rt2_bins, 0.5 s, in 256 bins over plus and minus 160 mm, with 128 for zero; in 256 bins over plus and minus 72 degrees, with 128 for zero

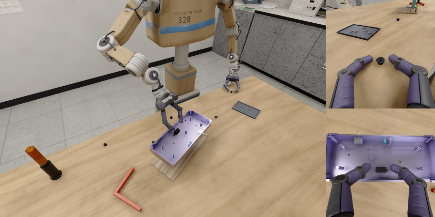R 510 -366 176, 58 20 -79, 32 -95 -1, 38, tips 0 -27 146, 0 27 146. L 319 239 15, 67 -68 -31, -71 -71 0, 31, tips 0 24 146, 0 -23 147. Base. Camera 911 -650 717, -65 35 -68, 49 87 -2

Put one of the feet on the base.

0 128 128 128 128 128 128 179 128 128 128 128 128 128 128 128 122 128 128 128 191 128 128 128 128 128 128 128 128 128
